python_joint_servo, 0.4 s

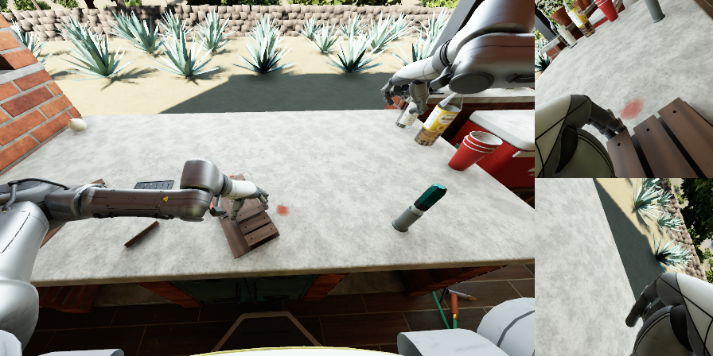R joints 121 94 -114 124 72 -54 27, 619 -410 317, 17 -39 -91, 91 42 0, 30, tips 14 19 122, 16 83 124, 7 47 80, -11 44 71. L joints 57 54 -74 136 47 -56 36, 475 40 34, -2 -2 -100, -45 89 -1, 98, tips 9 7 134, 26 -108 136, 7 -107 136, -11 -46 60. Torso joints 607. Base. Camera 135 -4 546, 69 -3 -72, -4 -100 0
right.servo_j([2.119, 1.644, -1.997, 2.158, 1.249, -0.951, 0.477])
right.gripper.move(0.030)
right.move_thumb(0.014, 0.019, 0.122)
right.move_index(0.016, 0.083, 0.124)
right.move_middle(0.007, 0.047, 0.080)
right.move_ring(-0.011, 0.044, 0.071)
left.servo_j([0.988, 0.937, -1.289, 2.372, 0.813, -0.969, 0.635])
left.gripper.move(0.098)
left.move_thumb(0.009, 0.007, 0.134)
left.move_index(0.026, -0.108, 0.136)
left.move_middle(0.007, -0.107, 0.136)
left.move_ring(-0.011, -0.046, 0.060)
torso.move(0.607)
base.move(0.000, 0.000, 0.000)

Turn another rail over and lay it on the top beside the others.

right.move_thumb(0.015, 0.019, 0.122)
right.move_ring(-0.011, 0.043, 0.070)
left.servo_j([0.978, 0.936, -1.290, 2.365, 0.812, -0.957, 0.630])
left.gripper.move(0.084)
left.move_thumb(0.006, -0.006, 0.136)
left.move_index(0.025, -0.104, 0.137)
left.move_middle(0.007, -0.099, 0.136)
